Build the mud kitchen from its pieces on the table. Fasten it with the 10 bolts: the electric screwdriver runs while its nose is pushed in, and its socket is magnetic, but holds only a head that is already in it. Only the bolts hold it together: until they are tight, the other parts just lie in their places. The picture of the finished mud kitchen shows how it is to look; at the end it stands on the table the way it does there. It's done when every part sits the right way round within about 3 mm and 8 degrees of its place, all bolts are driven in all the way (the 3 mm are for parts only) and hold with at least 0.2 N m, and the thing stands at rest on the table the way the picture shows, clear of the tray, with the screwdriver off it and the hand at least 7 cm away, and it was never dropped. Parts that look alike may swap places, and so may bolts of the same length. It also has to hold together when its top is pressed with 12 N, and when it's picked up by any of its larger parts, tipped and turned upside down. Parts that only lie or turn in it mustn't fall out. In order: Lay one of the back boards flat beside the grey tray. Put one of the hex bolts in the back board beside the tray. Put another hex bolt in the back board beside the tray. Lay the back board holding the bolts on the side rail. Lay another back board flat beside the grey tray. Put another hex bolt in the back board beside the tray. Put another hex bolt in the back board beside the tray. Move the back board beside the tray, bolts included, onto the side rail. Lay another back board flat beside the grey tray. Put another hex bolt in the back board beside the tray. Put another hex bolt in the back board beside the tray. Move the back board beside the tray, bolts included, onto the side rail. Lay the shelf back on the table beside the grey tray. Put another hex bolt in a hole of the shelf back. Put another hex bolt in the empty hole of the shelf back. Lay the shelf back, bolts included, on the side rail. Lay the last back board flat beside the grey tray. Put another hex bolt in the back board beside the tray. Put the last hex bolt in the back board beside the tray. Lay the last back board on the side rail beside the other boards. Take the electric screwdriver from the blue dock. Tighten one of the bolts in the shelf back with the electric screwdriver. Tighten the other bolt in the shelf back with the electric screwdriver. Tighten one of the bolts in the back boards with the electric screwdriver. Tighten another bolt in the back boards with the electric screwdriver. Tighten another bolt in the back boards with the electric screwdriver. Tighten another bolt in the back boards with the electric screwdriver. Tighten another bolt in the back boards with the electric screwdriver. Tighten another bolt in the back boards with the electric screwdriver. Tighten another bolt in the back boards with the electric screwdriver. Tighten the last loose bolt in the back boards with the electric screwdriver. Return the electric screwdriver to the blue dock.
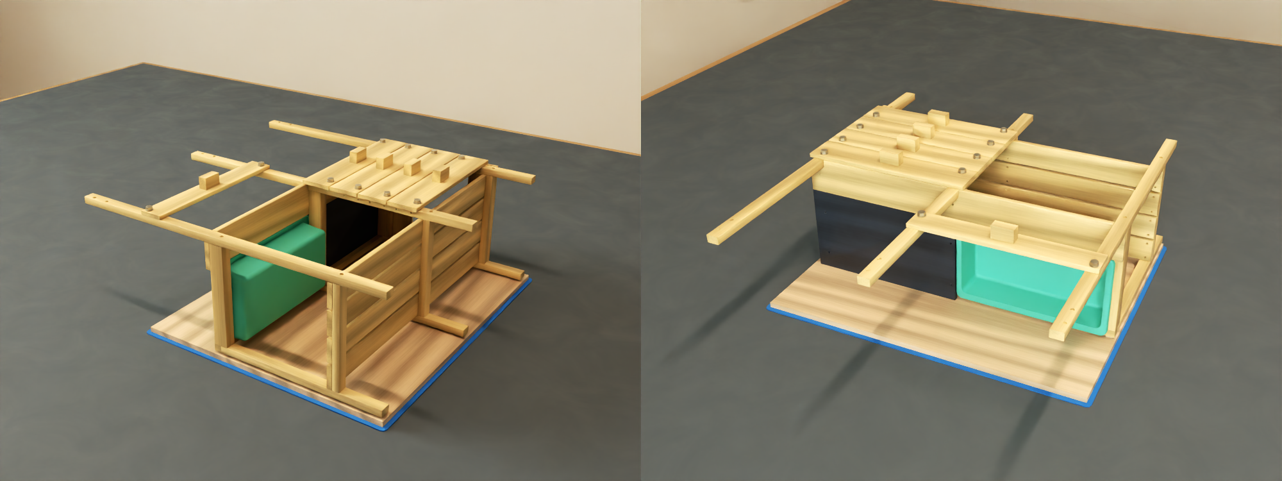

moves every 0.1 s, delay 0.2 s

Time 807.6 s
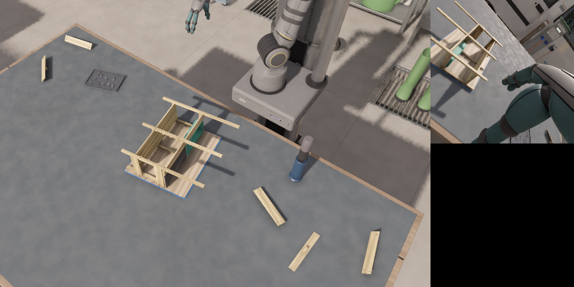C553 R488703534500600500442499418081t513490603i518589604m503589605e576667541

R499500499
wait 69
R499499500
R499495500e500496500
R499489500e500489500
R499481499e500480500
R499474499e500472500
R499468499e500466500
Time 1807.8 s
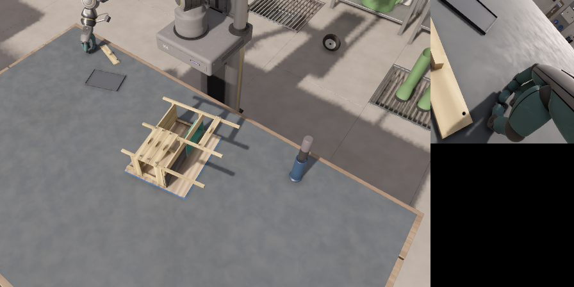C553 R360783590508600496459500409001t515529591i516549592m505536561e436709629

hold
R500501499
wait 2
R500501500
hold
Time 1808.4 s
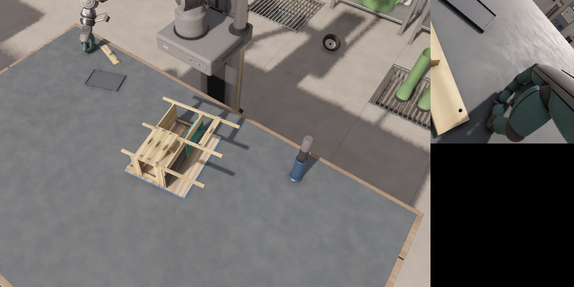C553 R359784591508600496459499409001t515529590i515550592m506537562e436710628

hold
Rt500499500
hold
Rt499499500
R501502500
Ri500501500
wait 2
R500501499t500499501
Ri500500501
hold
Rt500503499i500498499m500500499
Rt501505498i501495498m500500497
Rt501506497i501495497
Ri501496498m500500497
Rt500503499i500497499m500500497
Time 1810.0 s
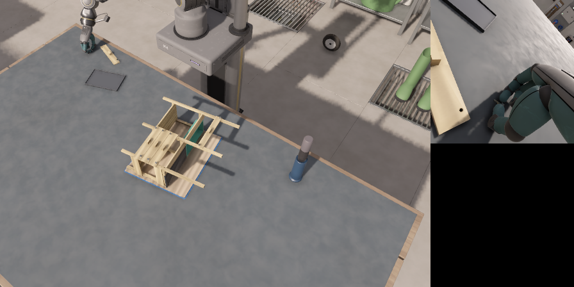C553 R359784591508600496459499409000t515531589i515549591m506537561e436710628

Rt500502500i500498500
Rt500503500m500500497
Ri500497499
Rm500500497
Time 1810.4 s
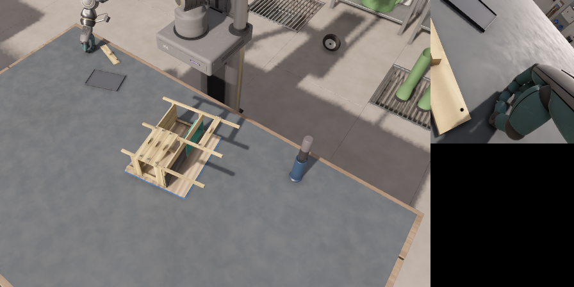C553 R359784591508600496459499409000t515534588i516546590m506537557e436710628

Rt501504499i501496499
Rm500500498
Rm500501498
Rt500504498
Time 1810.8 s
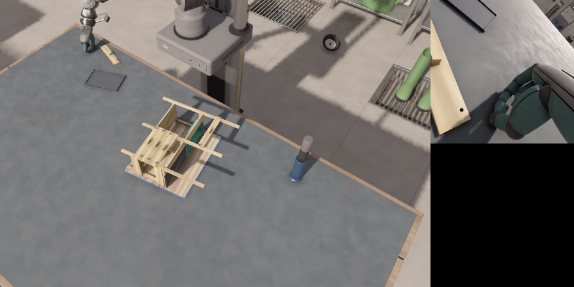C553 R359784591508600496459499409000t515534589i516546590m506537554e436710628

Rt500503498
R500500500t500502499i500497499
R500498500i500498499e502502501
R500495500m500500501
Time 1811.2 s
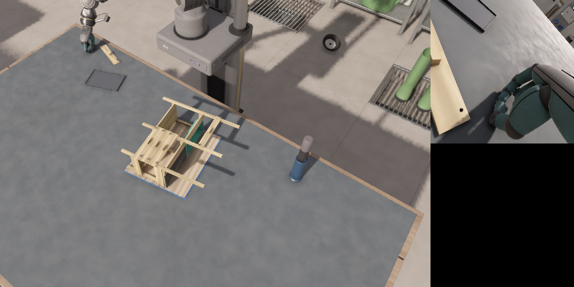C553 R359784591508600496459499409000t515534589i516545591m506538552e436710628

R501492499500498502500t500502499
R502491499500495505500
R504492500499491508500m500500501
R505493500499488511500i500499499
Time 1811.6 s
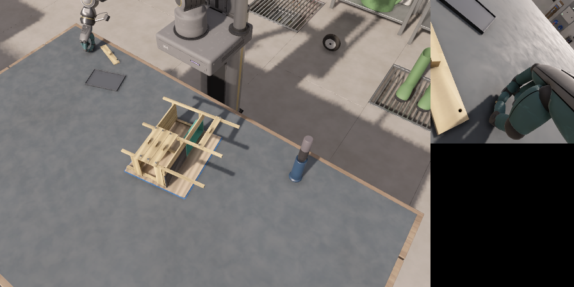C553 R359782591507600496459499409000t515534589i516545591m506538553e437710629

R507493501498486513500t500501499m500500501
R508493501499484514500i500498499
R508493501499484514500m500499501
R507494501499484514500t500502500
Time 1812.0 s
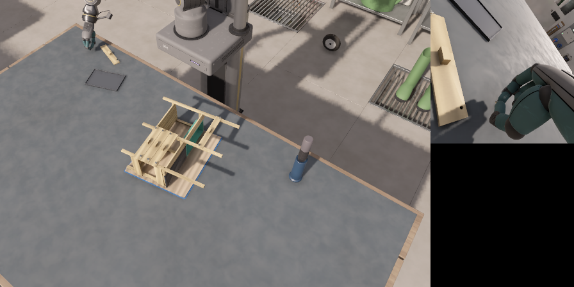C553 R360780591495600495473493404000t515534589i516546591m506538554e441710632

R506495501498484514500
R506494502498484514500
R506494502499484513500
R507494502499485513500e512511502
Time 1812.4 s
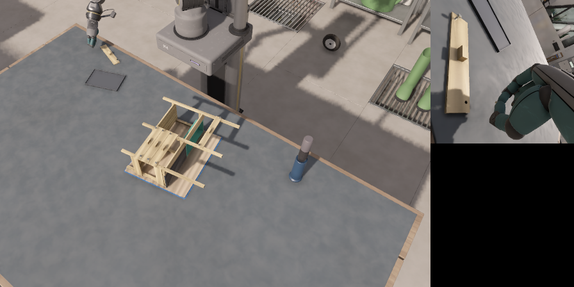C553 R363777592479597490495488401000t515534590i516545591m506537555e446713634

R507494501499484514500
R507494501498484514500m500500501
R507494501499484514500e508503503
R507494502499485514500
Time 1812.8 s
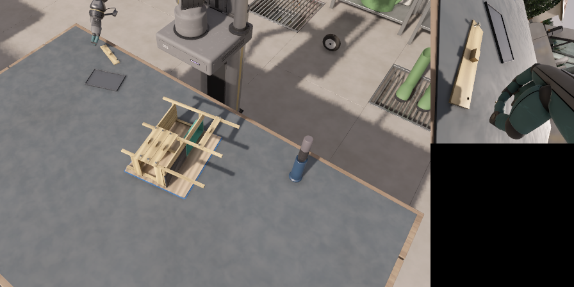C553 R365774592465592482517487402000t515534590i516546591m506537555e450716635

R506494503499484514500
R506493503498484514500
R505494502498484513500
R505494502499485513500
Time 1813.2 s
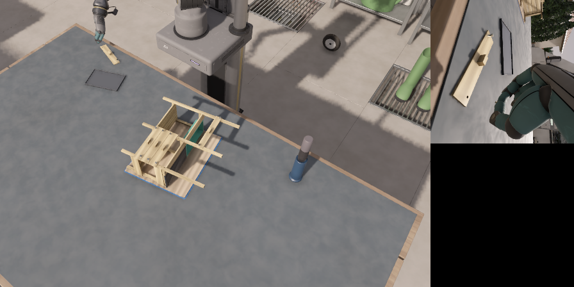C553 R367772593454585474535490407000t515534590i516546591m506537556e453718636

R504495502499486512500
R503496502499489510500
R502498500499493507500
R501499500500496503500
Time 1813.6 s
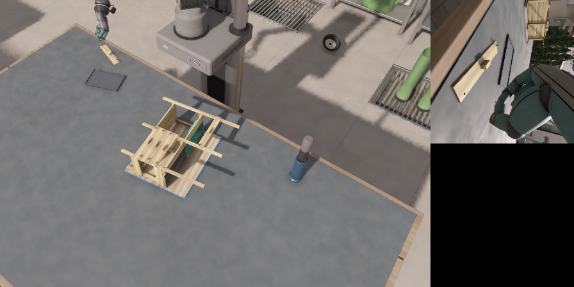C553 R368770594447575462554496416000t515534590i516546591m506537556e454720636

R500499499
hold
hold
R500500499
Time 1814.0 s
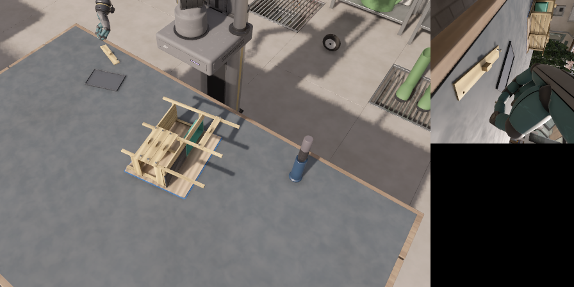C553 R369769594445571456562500422000t515534590i516546591m506537556e454721636

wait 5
R500502499
R501505500
R501511500e500500500
R500517500e497498500
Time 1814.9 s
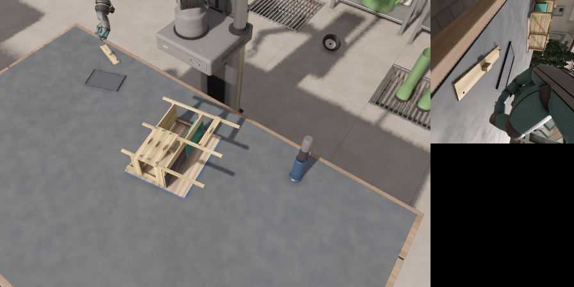C553 R369769594445571456562499422000t515534590i516546591m506537556e454721636

R500522500
R500523501
R500518500
R499513500
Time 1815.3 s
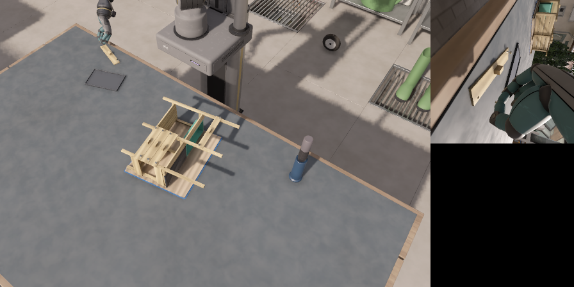C553 R370775594445571456562499422000t515534590i516546591m506537556e453721636

R499507499
hold
hold
hold
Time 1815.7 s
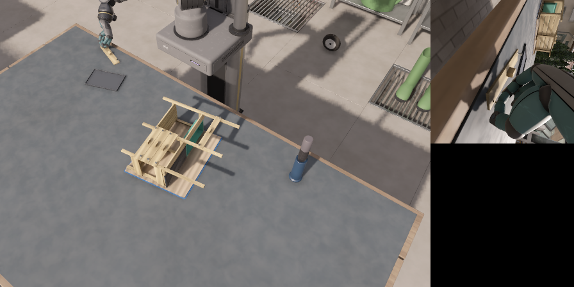C553 R369780594445571456562499422000t515534590i516546591m506537556e452723635

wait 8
R501501499
hold
R500501499
hold
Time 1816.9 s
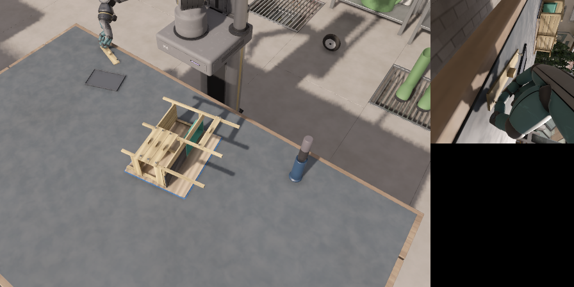C553 R370780594445571456562499422000t515534590i516546591m506537556e453723635

R499501498
hold
R500500498
R500500498
hold
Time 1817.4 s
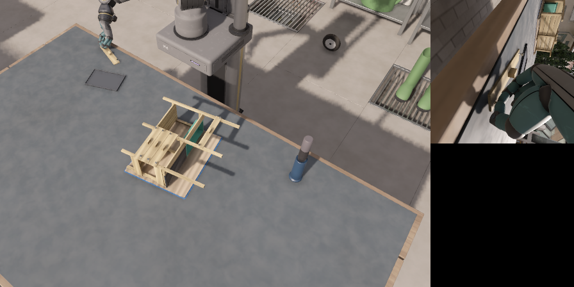C553 R369781594445571456562499422000t515534590i516546591m506537556e452723634

hold
R500500500
hold
R500500501
R501500501
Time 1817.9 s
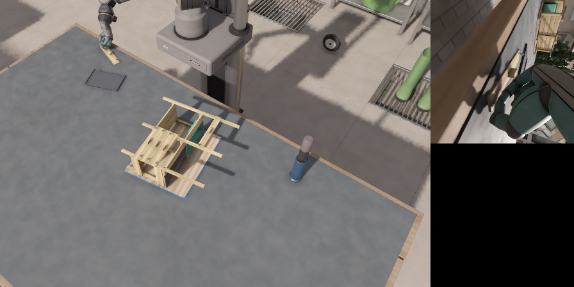C553 R370781594445571456562499422000t515534590i516546591m506537556e452723634

hold
R500501499
R499501498
R499501497
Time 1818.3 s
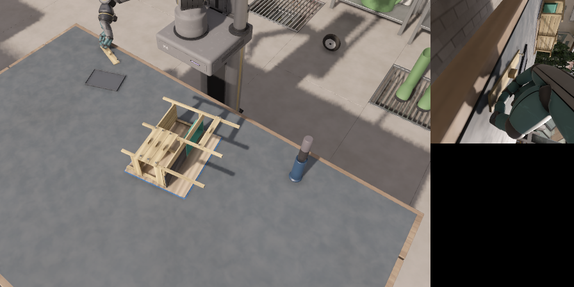C553 R370781594445571456562499422000t515534590i516546591m506537556e453723635

hold
hold
hold
hold
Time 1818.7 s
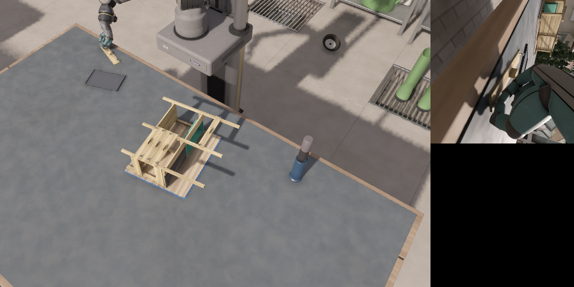C553 R370781594445571456562499422000t515534590i516545591m506537556e453723634

hold
hold
hold
R500500500
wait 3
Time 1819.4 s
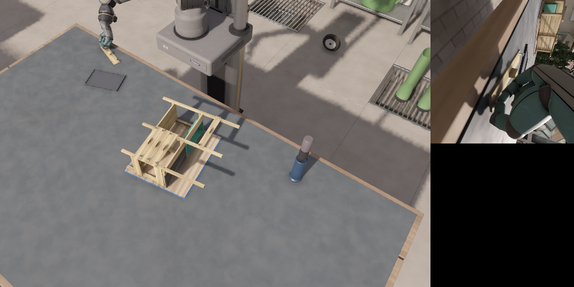C553 R370781594445571456562499422000t515534590i516546591m506537556e453723634

R499500499500500501500
R499499499497500505500
R500500500494500509500e509506500
R501500500492500511500
R501501500492500511500e510508499
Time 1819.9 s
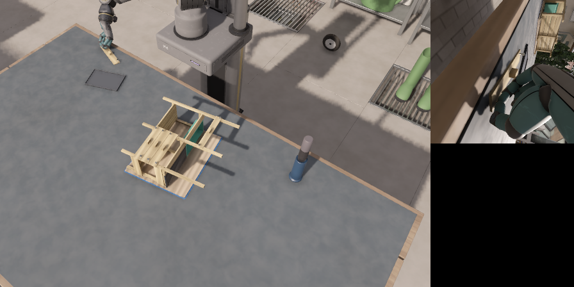C553 R370781594444569455562500422000t515534590i516546591m506537556e453724635

R501501500491500511500
R501500500491500511500
R501499500493501510500e512521493
R501499499496500506500
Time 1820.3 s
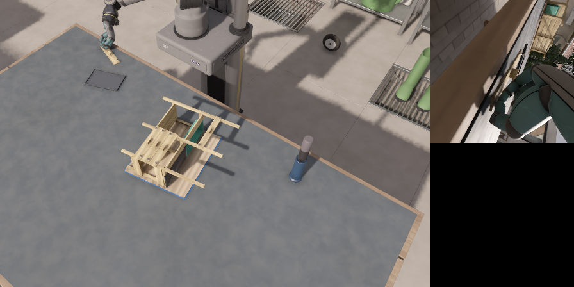C553 R370781594435556448562500422000t515534590i516545591m506537556e457727634

R500500499498500503500
R500500499
hold
hold
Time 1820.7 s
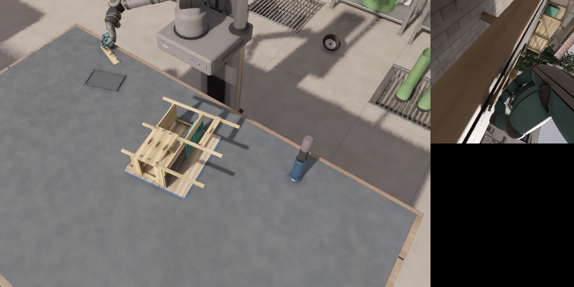C553 R370780594430546445562500421000t515534590i516545591m506537556e460733632

hold
R499500499
hold
hold
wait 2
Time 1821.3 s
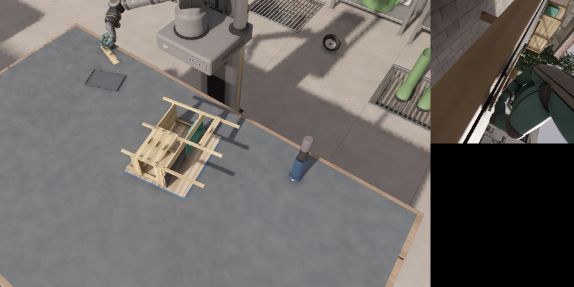C553 R370780594430546445562500421000t515535590i516545591m506537556e460733632

hold
hold
hold
hold
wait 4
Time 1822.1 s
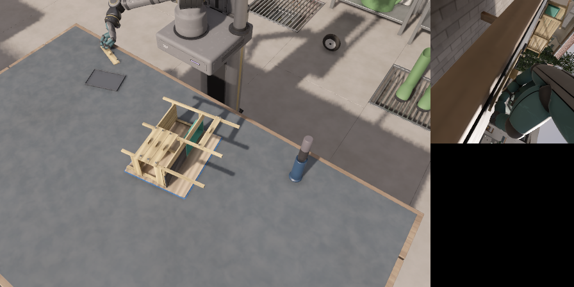C553 R370780594430546445562500421000t515535590i516545591m506537556e460733632

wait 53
R500499499501500499500
R500498499502500497500
R499497499504500495500e496486506
R498495500507500492500
R497492499509500489500
R497489498510500486500
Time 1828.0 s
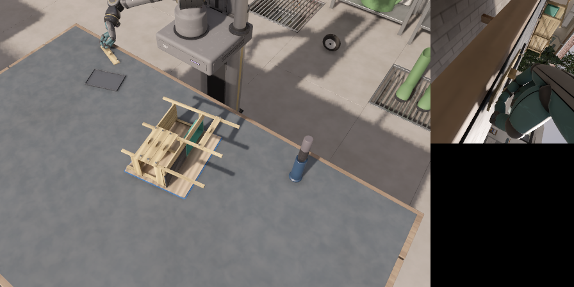C553 R370780594432550446562500421000t515535590i516545591m506537556e459731633

R497486498510500487500
R498484498508500489500
R499482498506500493500
R499481498
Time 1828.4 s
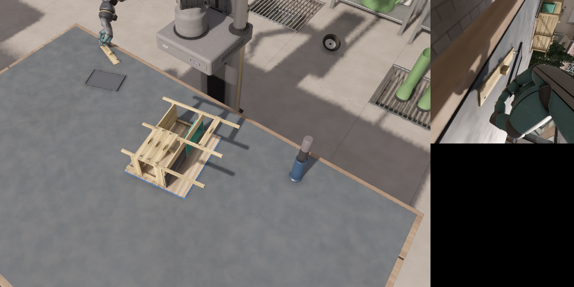C553 R369776594441567454562500421000t515535590i516545591m506537556e455722636

R499483498
R500487499
R500491499
hold
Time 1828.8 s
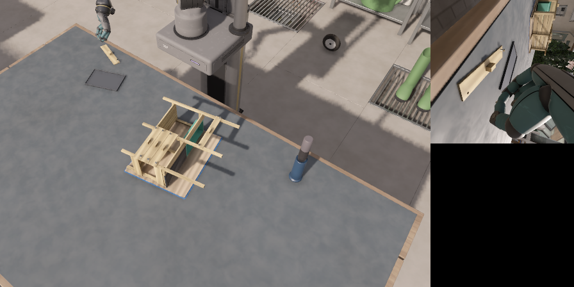C553 R369770594444571457562500421000t515535590i516545591m506537556e453716637

hold
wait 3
Re498493501
Re494479501
R500500499e489467501
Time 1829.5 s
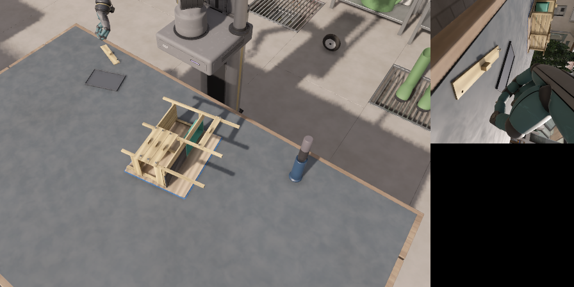C553 R369768594444571457562500421000t515535590i516545591m506537556e453715637

Re486462498
Re485464495
Re483464492
Re483468490
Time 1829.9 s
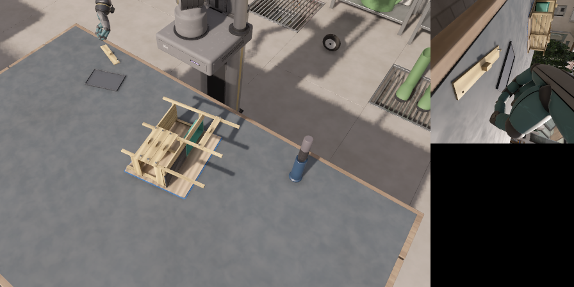C553 R369769593444571457562500421000t515535590i516545591m506537556e450705637

hold
Re494490495
R500498500
hold
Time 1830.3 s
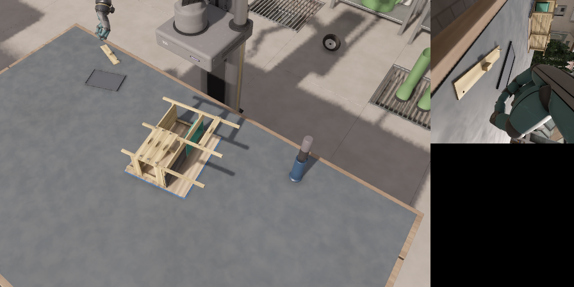C553 R369769594444571457562500421000t515535590i516545591m506537556e445694635

hold
hold
hold
hold
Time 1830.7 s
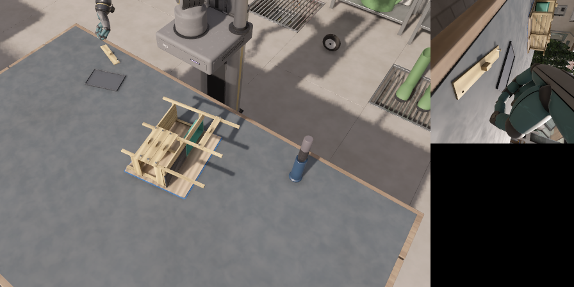C553 R369768594444571457562501421000t515535590i516545591m506537556e444692634

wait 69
R499499499501502498500
R498498499502504497500e502498501
R497496498503508494500
R496494497504512492500e503490500
R495493496505514490500
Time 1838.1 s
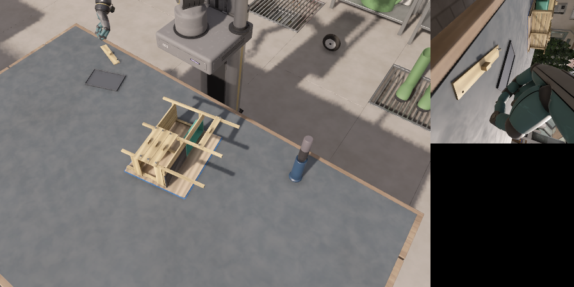C553 R369768594445572459560500420000t515535590i516545591m506537556e444692634

R495493496505515490500
R495495496505515489500
R495496495505515489500
R495497496504515489500
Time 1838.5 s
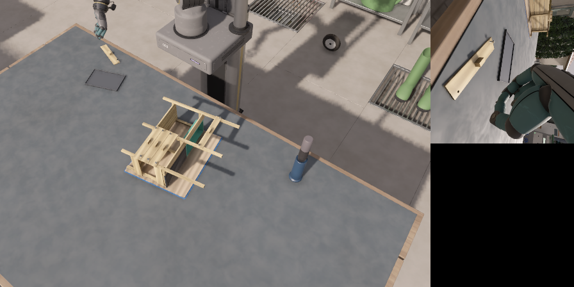C553 R368766593448580472546499411000t515535590i516545591m506537556e445687633

R495497496504515489500
R494498497503515488500
R493499496503515488500
R493499496502515488500
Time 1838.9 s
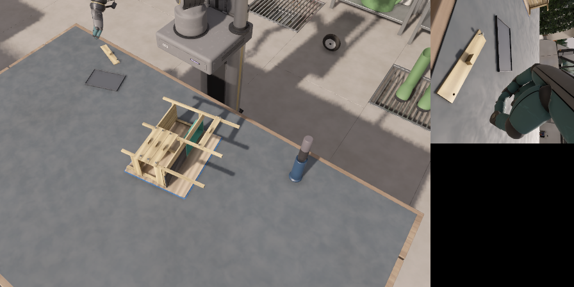C553 R366766593456589486528499404000t515535590i516545591m506537556e443681630

R494499497501515488500
R494499497501515488500
R494501497500515488500
R494505497500515488500i500497499
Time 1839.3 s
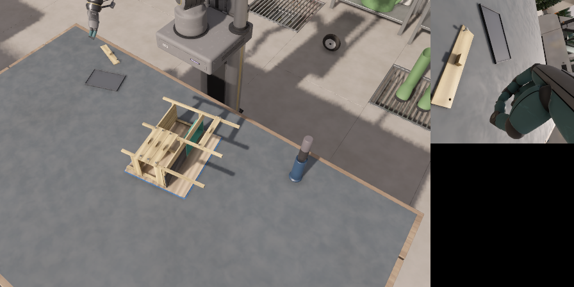C553 R364766592468595496509499400000t515535590i516545591m506537556e439677625

R494510498499515488500
R494515498499515488500
R494518498498515488500
R494520498497515489500
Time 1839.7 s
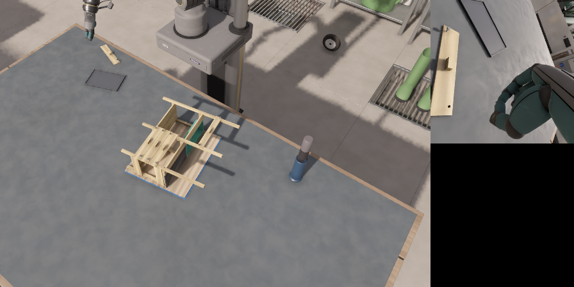C553 R363767592483599501490499401000t515535590i516545591m506537556e434676621

R494521498497515489500
R494521499497514490500
R494520499497512491500
R496517499498509494500
